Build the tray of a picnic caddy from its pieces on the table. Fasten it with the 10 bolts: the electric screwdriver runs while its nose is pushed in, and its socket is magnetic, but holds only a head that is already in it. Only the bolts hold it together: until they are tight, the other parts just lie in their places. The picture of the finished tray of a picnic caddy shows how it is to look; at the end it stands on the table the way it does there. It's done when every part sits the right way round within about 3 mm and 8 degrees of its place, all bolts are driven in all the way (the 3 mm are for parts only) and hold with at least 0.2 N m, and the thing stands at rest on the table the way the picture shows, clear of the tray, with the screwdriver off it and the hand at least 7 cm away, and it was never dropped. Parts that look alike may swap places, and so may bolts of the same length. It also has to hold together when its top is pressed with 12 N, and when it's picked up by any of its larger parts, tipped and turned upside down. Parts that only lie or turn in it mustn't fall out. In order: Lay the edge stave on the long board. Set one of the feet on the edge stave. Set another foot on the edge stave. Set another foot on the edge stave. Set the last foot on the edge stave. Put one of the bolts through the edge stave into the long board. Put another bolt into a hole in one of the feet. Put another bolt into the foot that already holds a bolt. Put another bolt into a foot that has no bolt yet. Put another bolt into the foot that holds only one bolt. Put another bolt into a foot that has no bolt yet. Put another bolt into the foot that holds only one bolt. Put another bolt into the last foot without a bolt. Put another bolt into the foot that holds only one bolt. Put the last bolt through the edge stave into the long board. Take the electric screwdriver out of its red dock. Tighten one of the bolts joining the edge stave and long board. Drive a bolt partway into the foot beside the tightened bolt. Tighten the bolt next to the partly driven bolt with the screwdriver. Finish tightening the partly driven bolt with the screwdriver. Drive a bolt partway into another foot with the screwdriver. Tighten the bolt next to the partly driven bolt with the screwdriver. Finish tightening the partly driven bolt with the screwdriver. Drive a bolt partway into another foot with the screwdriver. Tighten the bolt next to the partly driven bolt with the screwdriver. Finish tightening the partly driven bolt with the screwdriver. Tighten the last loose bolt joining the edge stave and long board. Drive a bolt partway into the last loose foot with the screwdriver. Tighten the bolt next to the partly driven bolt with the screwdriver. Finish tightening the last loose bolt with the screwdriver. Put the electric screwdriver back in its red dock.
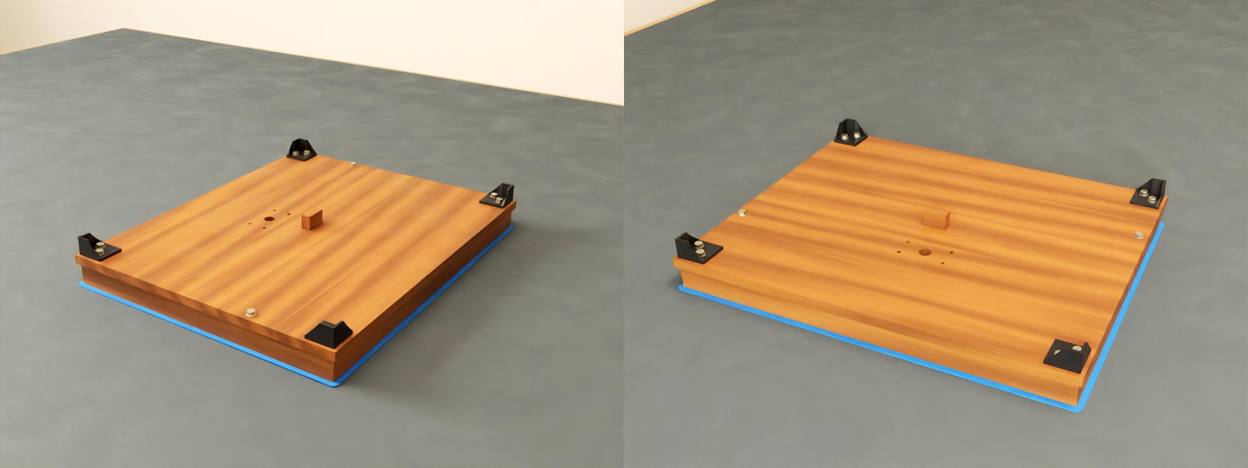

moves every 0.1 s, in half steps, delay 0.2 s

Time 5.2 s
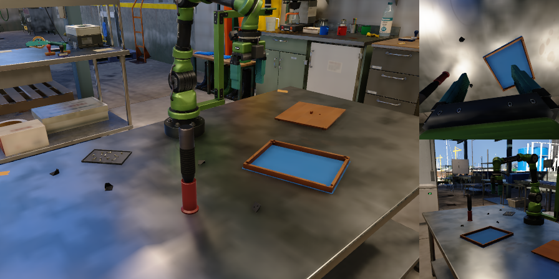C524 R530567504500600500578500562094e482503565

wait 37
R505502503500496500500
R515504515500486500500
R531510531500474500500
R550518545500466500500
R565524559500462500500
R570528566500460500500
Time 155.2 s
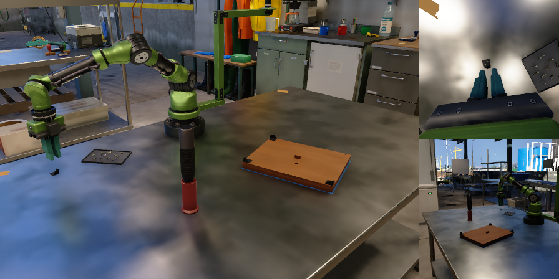C524 R375619490500600500557500582014e445540515

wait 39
R496506503500502500500
R490526510e493518493
R487544515500504500500
R488550513
R493544507500502500500e493530487
R498530502
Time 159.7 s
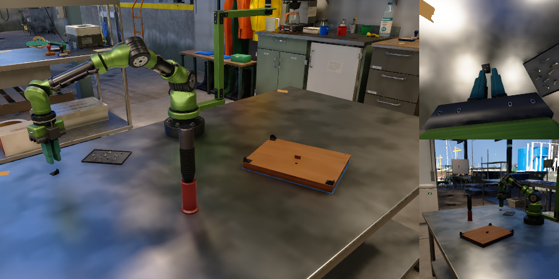C524 R373626492500600500559500581014e443544514

R500516500e504516489
R500508500
R500504500
hold
R500500498500500500486
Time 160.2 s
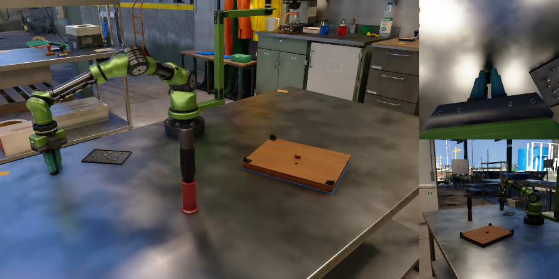C524 R373632492500600500559500581014e443548511

hold
hold
hold
hold
hold
hold
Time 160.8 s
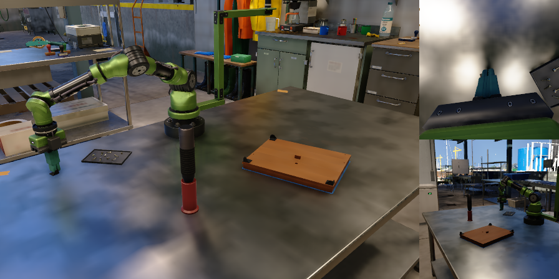C524 R373632492500600500559500581001e443548511

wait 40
R502492500
R506474497500498500500
R518462488500492500500
R547464470500482500500
R575472457500478500500
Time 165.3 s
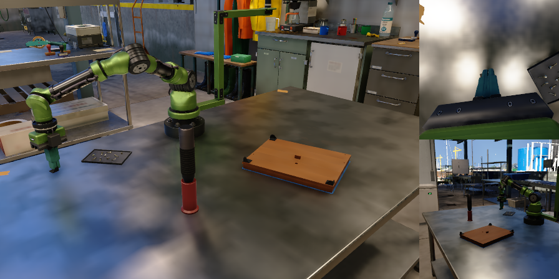C524 R375627491500600500557500582001e445545512

R586480452500478500500e568472493
R591486456502478500500
R594490459502478500500
R594492461500480500500
R595492465500482500500e564480506
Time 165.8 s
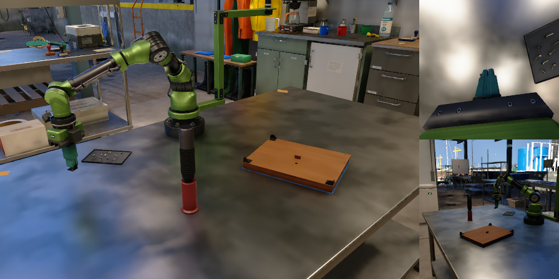C524 R398622479500600500538500592001e463537511

R598492469500482500500
R599492472500482498500
R599492476502480498500e558482517
R600494482502482500500
R601494486500482500500
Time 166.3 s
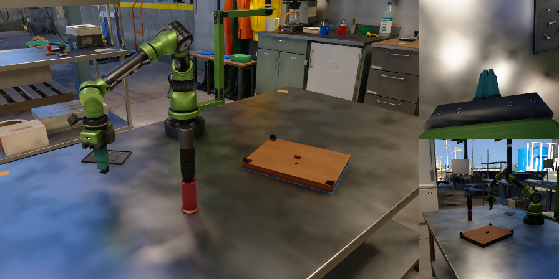C524 R425620470500600500521500598001e480531515

R602494488500482498500
R604496490502482498500e554488526
R603496494502482500500
R602496498500482500500
R602498502500482500500
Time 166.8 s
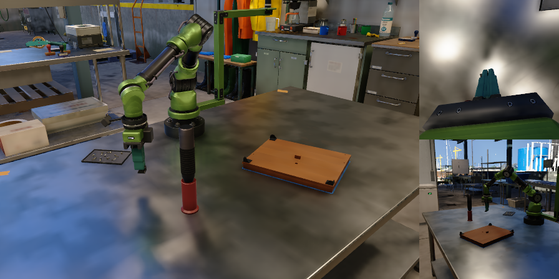C524 R451618467500600500505500600001e492527521

R603498506500482500500e545492534
R604498508500482500500
R602496512500482498500
R602498519502482498500
R600498521502480500500e536496538
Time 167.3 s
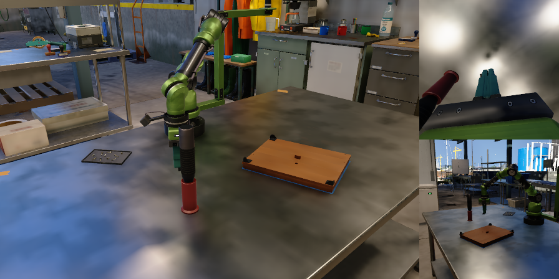C524 R480617469499600500488500599001e505524531

R598498523500480500500
R599498527500482500500
R598500532500480500500
R598502534502480500500e530500537
R595502538502480500500
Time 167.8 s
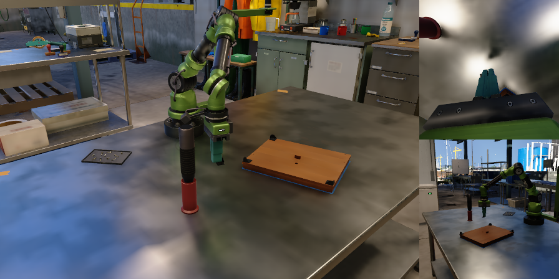C524 R510617476500600500468500595001e515521543

R592502541500478498500
R590504543500476498500e521502535
R587508546500476500500
R578512544500476500500
R562518537502480500500
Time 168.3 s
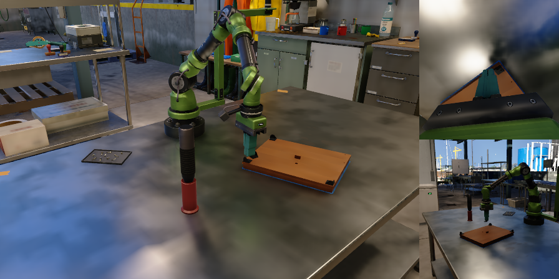C524 R534618487500600500450499587001e521522551

R537528523502486500500
R516530511500492498500
R505520505500496498500
R500508502
hold
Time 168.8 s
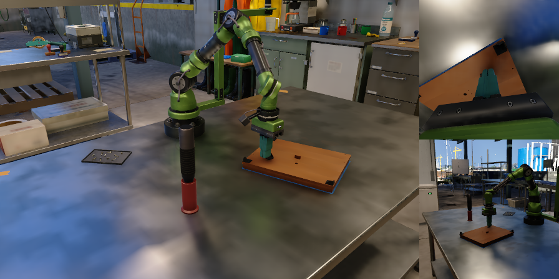C524 R545624494500600501438499579001e525524555

hold
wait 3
R500502500
R500504500
R500506500
hold
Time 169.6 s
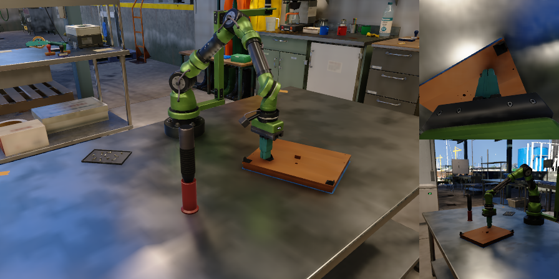C524 R545625494500600501438499579001e525524554

R500502500
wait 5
R500500500500500500514
hold
hold
hold
hold
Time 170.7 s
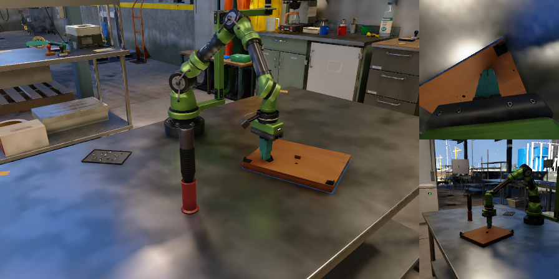C524 R545626494500600501438499579003e525525554

hold
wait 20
R502482500e499496506
R504456499502500498500
R517444505511500486500
R535446511523500471518
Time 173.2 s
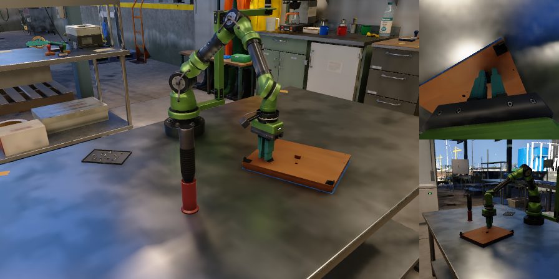C524 R545624494500600501438499579015e525524555

R533478512521500473500
R520518506511500484500
R509530502505500493500e512514487
R502518500
hold
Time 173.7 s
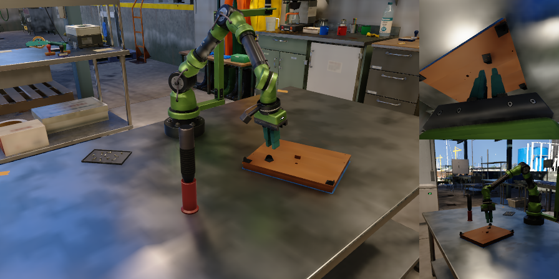C524 R552617496518597514438500578017e519521550

hold
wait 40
R500506500
R495522497
R490536492
R493530493
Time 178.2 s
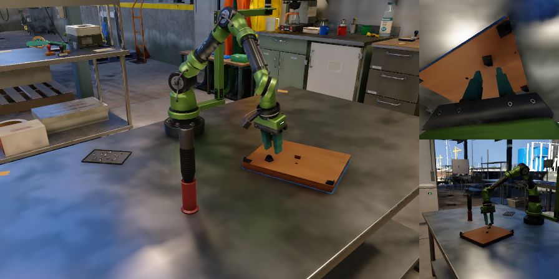C524 R552619496519597515438500578033e521522550

R498518498
R500510502
R500506502
R500504500
R500502500500498500500
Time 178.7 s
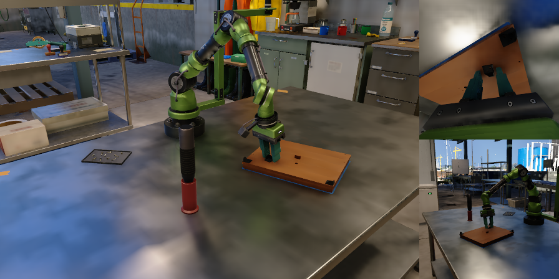C524 R551626495519597515438500578033e522525547

R500500500500498500467
hold
hold
hold
hold
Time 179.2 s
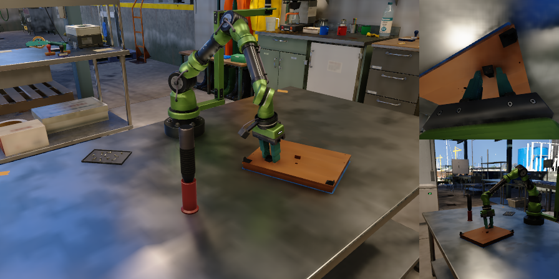C524 R551626495518597515437500578033e522525546

hold
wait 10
R500496500500502500500
R504476499500506500500
R516458499500512500500
R543458500500526500500
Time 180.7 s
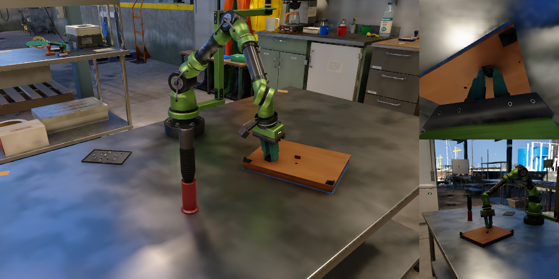C524 R551625495519597515438500579021e522525547

R569468499500540500500e527510531
R584480500500546500500
R588488501500548500500
R590492503500546500500
R590496503500546500500
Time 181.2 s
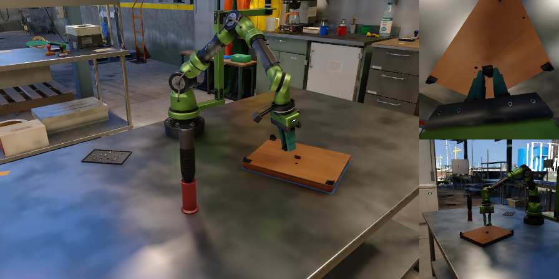C524 R569616495523597507471500596021e528527555

R593498504500546498500
R593500504500544498500e543548522
R589502505500544498500
R585504506500544500500
R584506504498544500500
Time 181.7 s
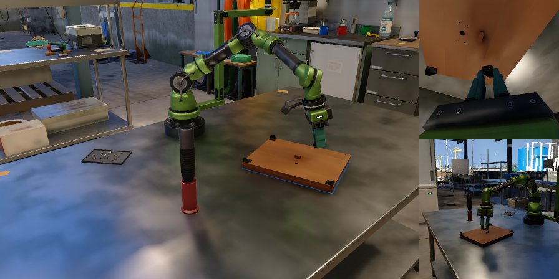C524 R592616496524597498509500600021e537537559

R580510505498544498500
R568518505500540498500
R554526504500536498500
R533534502500524498500
R515536501500514498500
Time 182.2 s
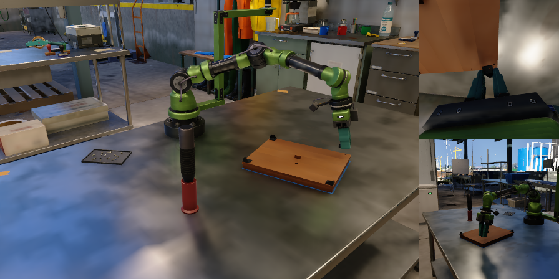C524 R615620497521597487550501587021e547557558

R504524497500506500500
R500510498
hold
hold
R500500500
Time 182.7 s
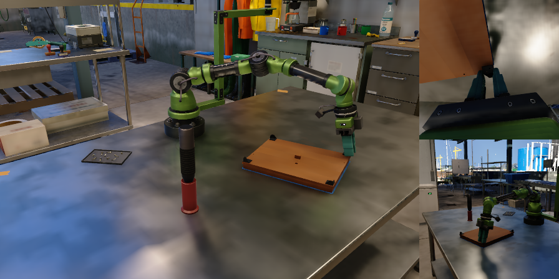C524 R617625497520597486555501583021e548561557

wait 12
R500504500
R500506500502500500500
R500506500
R500504500
hold
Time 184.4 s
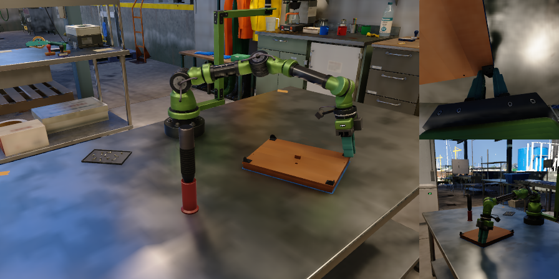C524 R617626497520597487555500583021e548561557

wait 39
R500502500500500500514
R500502500500500500508
hold
hold
R497494496
R495472495500502500500
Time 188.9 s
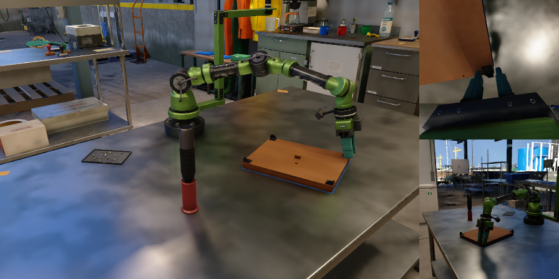C524 R617626498520597487555500583034e548561557

R483458485500506502500e496482499
R452464465503510504500
R427474449505514505482
R415482443505514505500
R412490444503514506500e487476488
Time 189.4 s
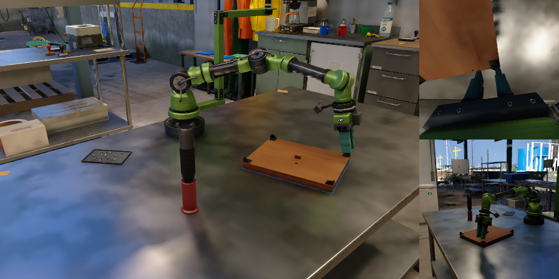C524 R609619492518598487560500580021e546555555

R410492448503514506500
R409492453503512506500
R406494455505512505500
R402496458505512505500e484480481
R403494462503512506500
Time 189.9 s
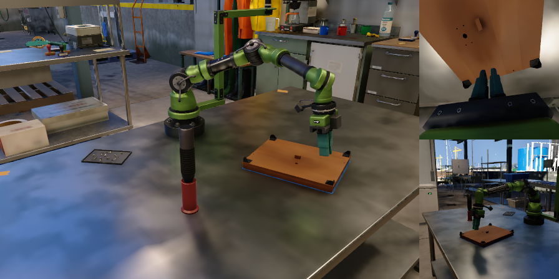C524 R584616477512599489570500572011e541547551

R403494464503512504500
R402496466505512503500
R398496471505512505500e479484478
R397494475505512505500
R396494478505512503500
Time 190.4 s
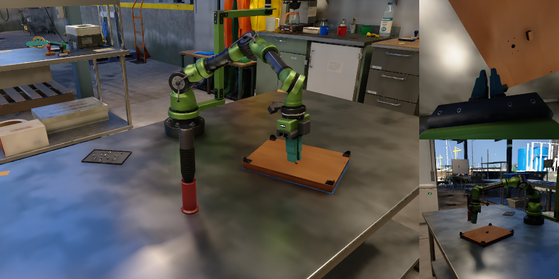C524 R556615467507599492578499563011e536541546

R397496482505512503500e477484478
R395496486503510506500
R396496488503510506500
R395496492505512503500
R394496499507512503500e473488475
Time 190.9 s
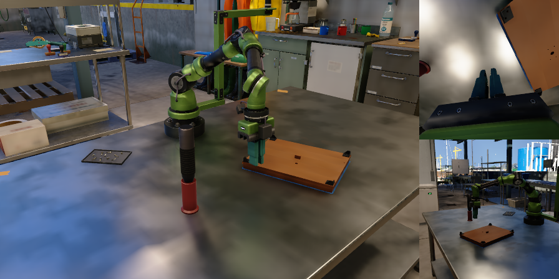C524 R527613462503600495584500554011e528536539

R394496500505512503500
R396498502505512503500
R397496506505512503500
R396498510505512503500
R395498515505512503500e468494474
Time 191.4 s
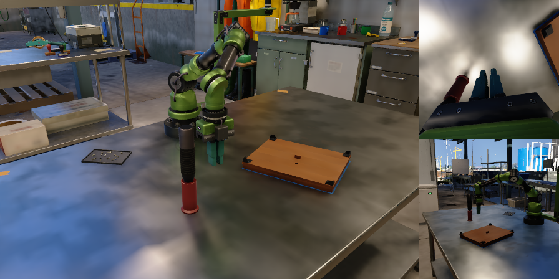C524 R501612462501600500589500545011e521533534

R396498519507512503500
R399498524507512503500
R400498528505512503500
R400498530505514503500e463498477
R400496532507514503500
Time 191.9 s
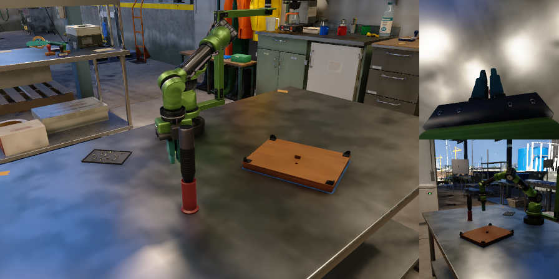C524 R472612467499600505594500534011e511531527

R401498538506514501500
R404498541506514501500e457500478
R407498545507514503500
R409498546507514503500
R410498550507514503500
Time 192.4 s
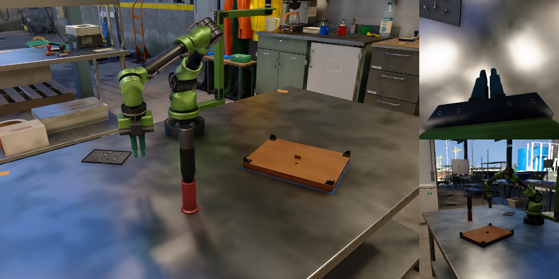C524 R444611477498599511598499521011e499530521

R411498554508516500500e451506481
R416496557508516500500
R425498555508516500500
R436500549508516500500
R451504540506514501500e469514486
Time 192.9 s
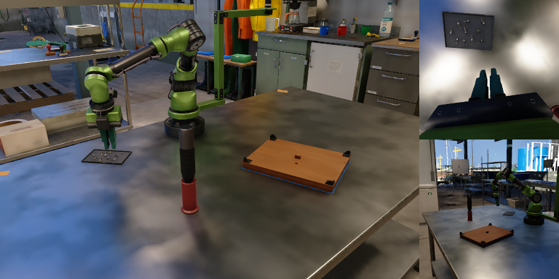C524 R420611491500598518600499507011e485530516

R467504529506510501500
R482502514504506501500
R494502503502504502500
hold
hold
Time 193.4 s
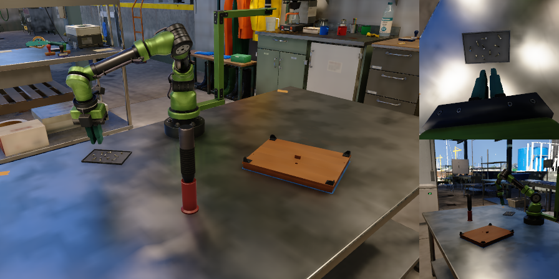C524 R408611501502597524600499496011e477533513

hold
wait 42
R500486500500504500500
R500468502501510504500
R503468506502526510500
R506480509503546516500
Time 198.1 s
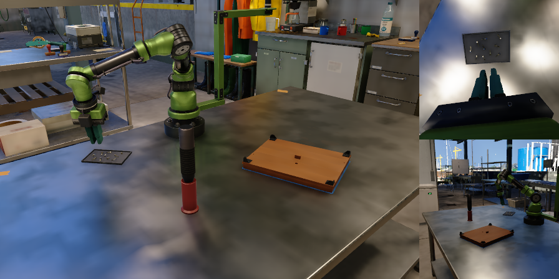C524 R408610501502597524600500494011e477533513

R507490513502556518500e530522486
R507496517502558520500
R510502518502558520500
R510506518502558520500e531536482
R508508521502556520500
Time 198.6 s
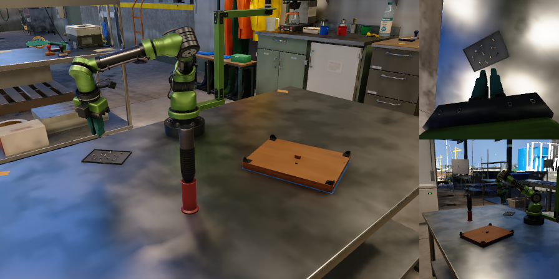C524 R409605504498597526588514454011e484536512

R510508520500556520500
R510510520500558520500e529548482
R510512520500558522500
R511514522498556523500
R511514522498556523500
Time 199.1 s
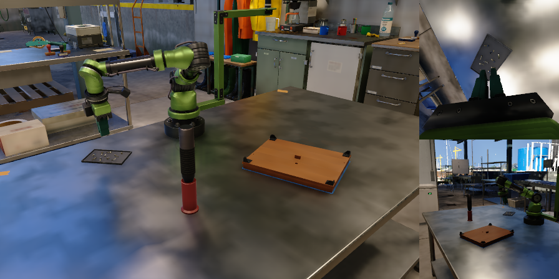C524 R412607510494596528546528416011e492547507

R510512520498558523500e520558488
R510514520498558523500
R510516520496556523500
R512516520496556523500e517564495
R510516520496556523500
